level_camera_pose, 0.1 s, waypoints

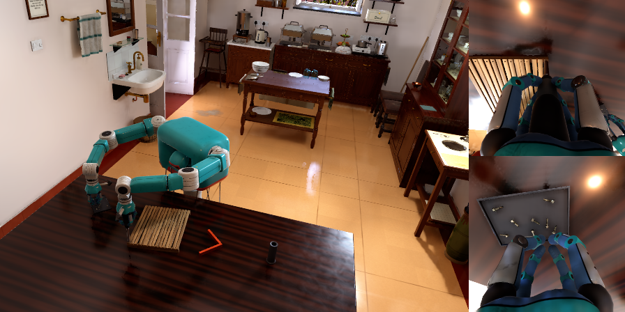R -678 1260 1604, 0 100 -1, -33 -1 -95, 12, tips 0 -12 123, 13 0 123, 0 13 123, -12 0 123. L -421 1150 1327, -1 100 3, -76 1 -65, 22, tips 0 19 122, 19 0 122, 0 -17 122, -17 0 122. Base. Camera 2069, 4 49 87, 100 -8 0
R331815651500600499467499405012t500500500i500500500m500500500r500500500 L395787582499600503424501435022t500500500i500500500m500500500r500500500 B500500500

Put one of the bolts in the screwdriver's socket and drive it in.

R331815651500600499468499405011i499500500m500499500r501500500 L395789582499600503424502435008t499477486i468509478m499522487r531509479
